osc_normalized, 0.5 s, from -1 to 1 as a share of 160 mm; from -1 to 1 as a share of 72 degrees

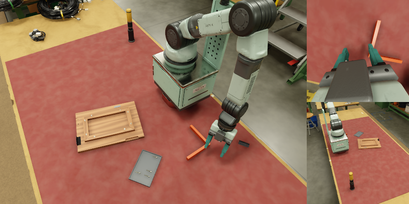R 88 373 826, 32 14 -94, 40 -92 0, 62. Camera 552 655 1690, -33 -57 -76, -86 51 -1

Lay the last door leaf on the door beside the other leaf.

[-0.644, 0.183, -0.015, 0.023, -0.047, 0.103, -0.33]
